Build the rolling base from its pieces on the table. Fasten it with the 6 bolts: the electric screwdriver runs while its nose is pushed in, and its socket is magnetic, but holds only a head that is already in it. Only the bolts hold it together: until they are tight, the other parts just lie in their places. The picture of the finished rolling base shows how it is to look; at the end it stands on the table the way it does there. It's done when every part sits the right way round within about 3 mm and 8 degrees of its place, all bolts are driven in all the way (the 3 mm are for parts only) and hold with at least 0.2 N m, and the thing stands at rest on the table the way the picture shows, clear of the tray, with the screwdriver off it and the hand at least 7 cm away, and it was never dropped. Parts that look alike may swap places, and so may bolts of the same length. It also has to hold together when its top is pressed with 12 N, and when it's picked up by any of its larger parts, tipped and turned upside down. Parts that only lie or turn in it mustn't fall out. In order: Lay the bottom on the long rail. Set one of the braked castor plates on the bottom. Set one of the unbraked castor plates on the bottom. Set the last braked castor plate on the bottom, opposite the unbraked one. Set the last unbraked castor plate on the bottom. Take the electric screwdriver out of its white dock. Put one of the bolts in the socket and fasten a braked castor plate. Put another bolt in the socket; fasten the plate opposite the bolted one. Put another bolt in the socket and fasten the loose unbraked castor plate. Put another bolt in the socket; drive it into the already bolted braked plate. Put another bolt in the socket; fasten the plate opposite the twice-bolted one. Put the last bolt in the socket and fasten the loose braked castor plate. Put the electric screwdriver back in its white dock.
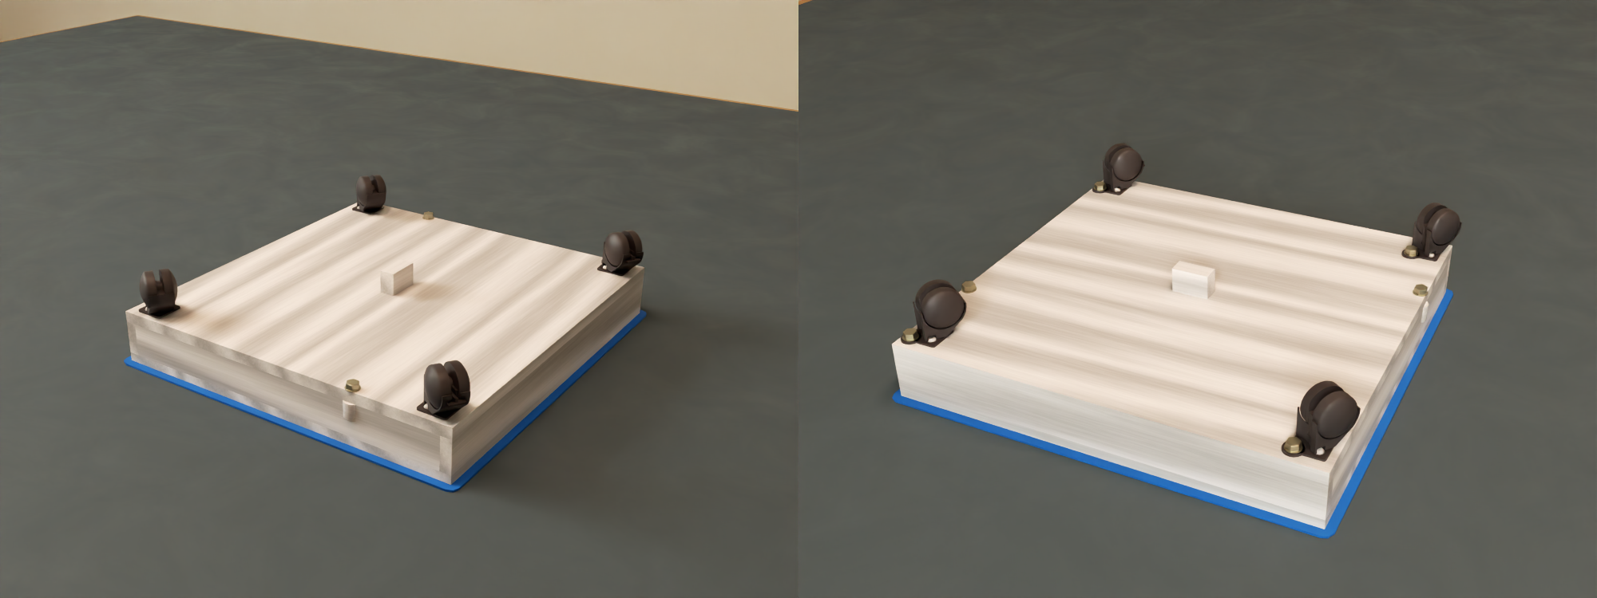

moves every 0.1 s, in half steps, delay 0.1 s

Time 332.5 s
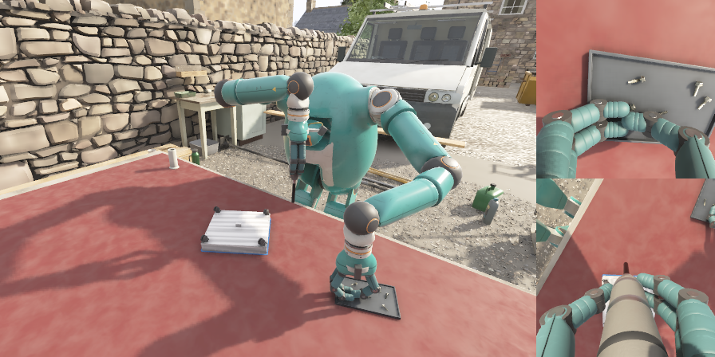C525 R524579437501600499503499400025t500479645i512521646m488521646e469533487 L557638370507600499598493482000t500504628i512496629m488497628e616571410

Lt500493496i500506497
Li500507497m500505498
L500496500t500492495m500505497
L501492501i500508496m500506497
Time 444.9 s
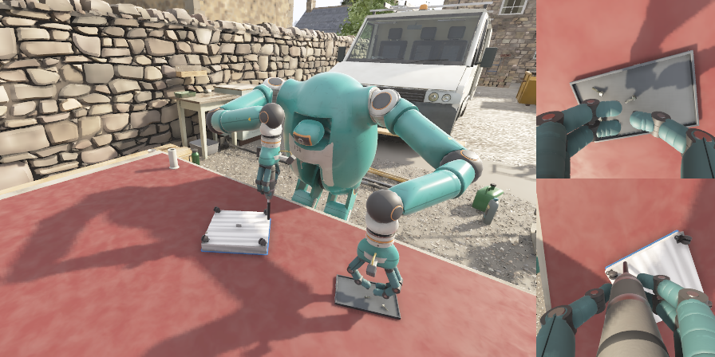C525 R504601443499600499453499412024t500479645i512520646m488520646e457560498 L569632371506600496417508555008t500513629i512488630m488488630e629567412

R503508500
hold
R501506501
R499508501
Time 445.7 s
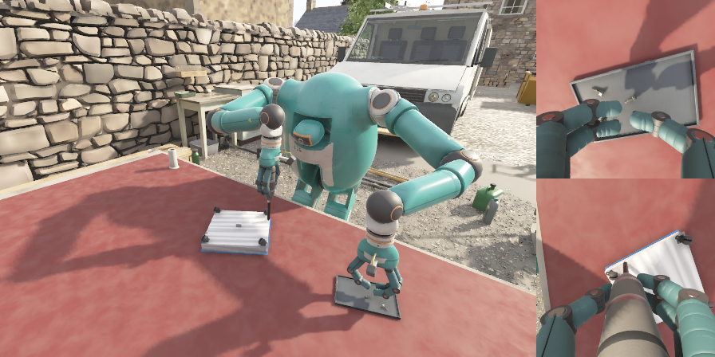C525 R504601443498600499453498412024t500479645i512520646m488520646e457560498 L569633371506600496417508555008t500513629i512488630m488488630e629567412

R501508499
hold
R501508501
hold
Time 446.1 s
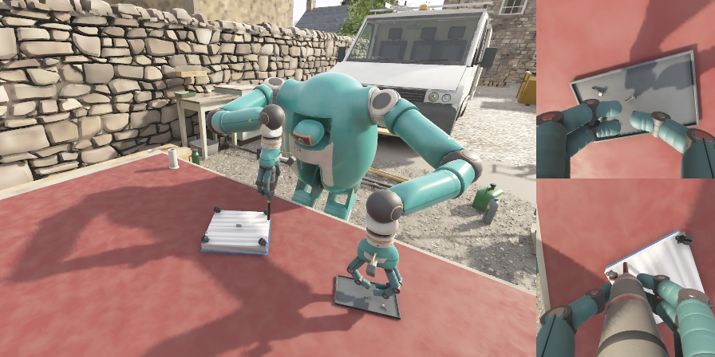C525 R505602443498600499453498412024t500479645i512520646m488520646e458560498 L569632371506600496417508555008t500513629i512488630m488488630e629567412

hold
R499508501
hold
hold
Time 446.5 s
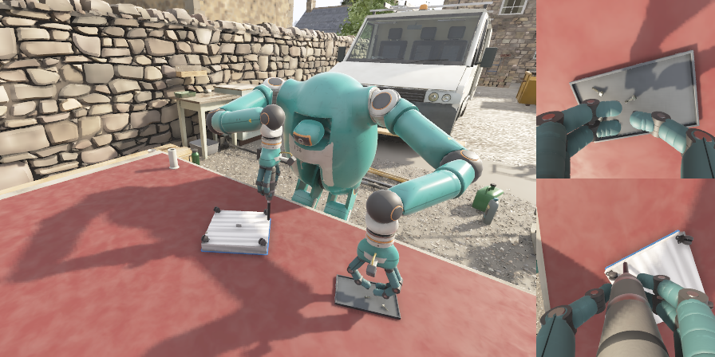C525 R505602443498600499453498412024t500479645i512520646m488520646e457560498 L569632371506600496417508555008t500513629i512488630m488488630e629567412

R500508500
hold
hold
R500508500
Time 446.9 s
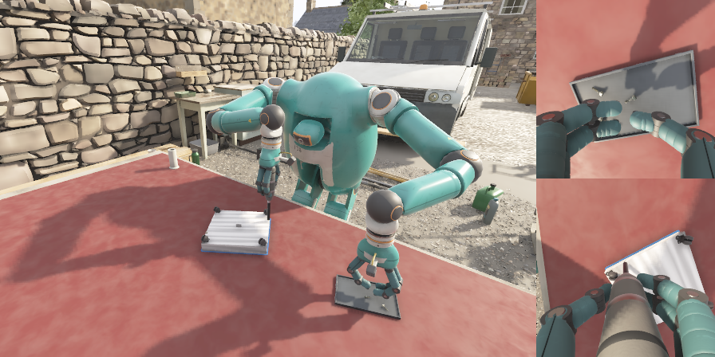C525 R505602443498600499453498412024t500479645i512520646m488520646e457560498 L569632371506600496417508555008t500513629i512488630m488488630e629567412

hold
R500510500
hold
R500508500
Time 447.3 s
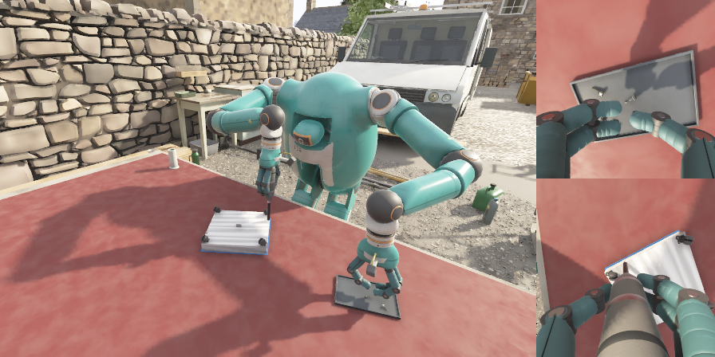C525 R505602443498600499453498412024t500479645i512520646m488520646e457560498 L569632371506600496417508555008t500513629i512488630m488488630e629567412

hold
R500508500
hold
hold
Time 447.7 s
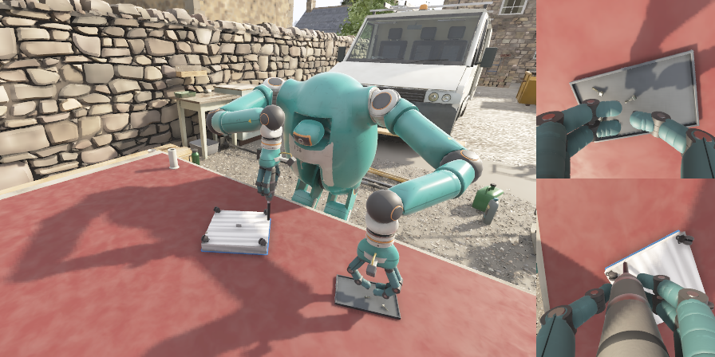C525 R505602443498600499453498412024t500479645i512520646m488520646e457560498 L569632371506600496417508555008t500513629i512488630m488488630e629567412

R500510500
hold
R500508500
hold
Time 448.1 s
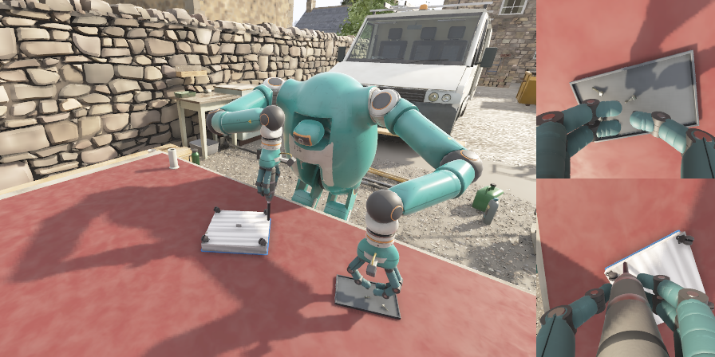C525 R505602443498600499453498412024t500479645i512520646m488520646e457560498 L569632371506600496417508555008t500513629i512488630m488488630e629567412

R500508500
R500510500
hold
R500508500
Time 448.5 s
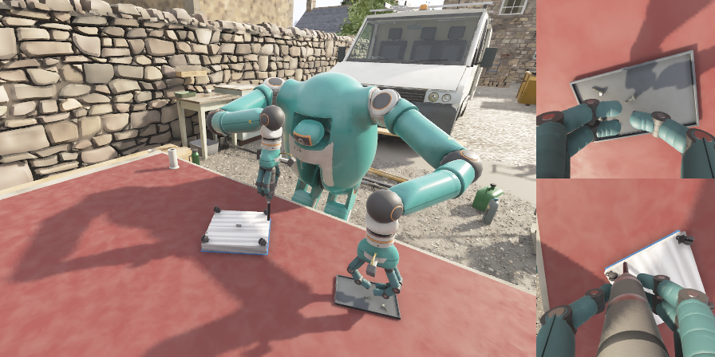C525 R505602443498600499453498412024t500479645i512520646m488520646e457561498 L569632371506600496417508555008t500513629i512488630m488488630e629567412

hold
R500508500
R500510500
hold
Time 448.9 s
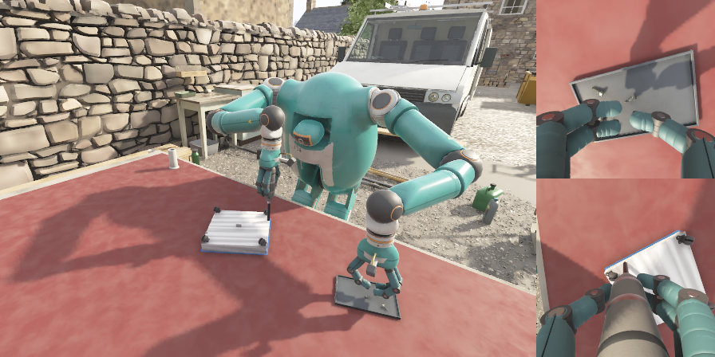C525 R505602443498600499453498412024t500479645i512520646m488520646e457561498 L569632371506600496417508555008t500513629i512488630m488488630e629567412

hold
hold
hold
hold
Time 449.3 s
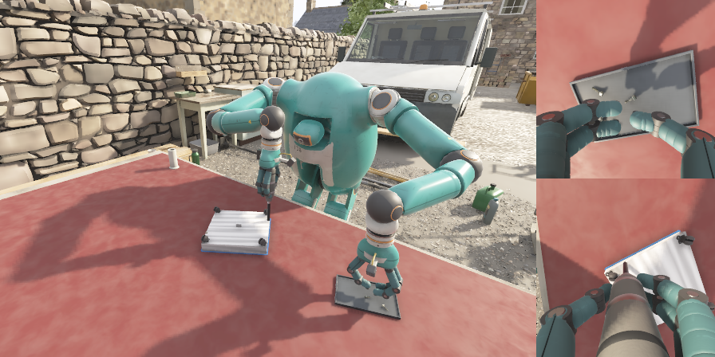C525 R505603443498600499453498412024t500479645i512520646m488520646e457561498 L569632371506600496417508555008t500513629i512488630m488488630e629567412

Ri500482493
hold
R500510500
hold
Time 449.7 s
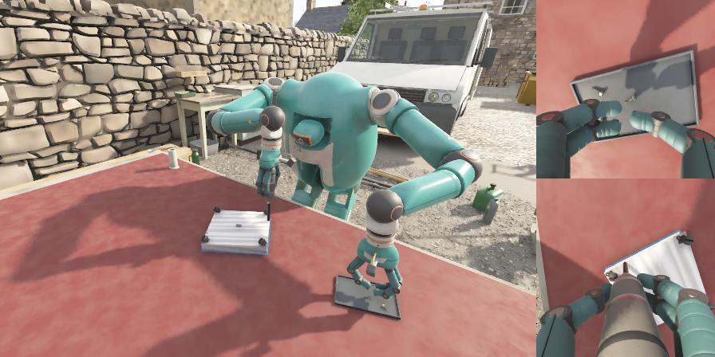C525 R505603443498600499453498412024t500479645i512520646m488520646e457561498 L569632371506600496417508555008t500513629i512488630m488488630e629567412

hold
hold
hold
hold
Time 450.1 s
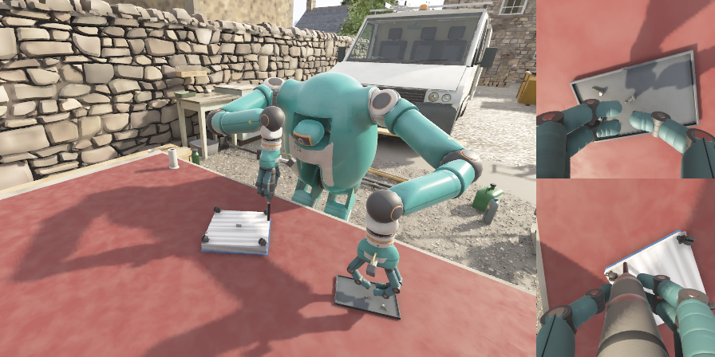C525 R505603443498600499453498412024t500479645i512520646m488520646e457561498 L569632371506600496417508555008t500513629i512488630m488488630e629567412

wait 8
R500508500500504500500
R500504500500508500500e496496501
R500502500499510499500e493488501
R500502500499512499500
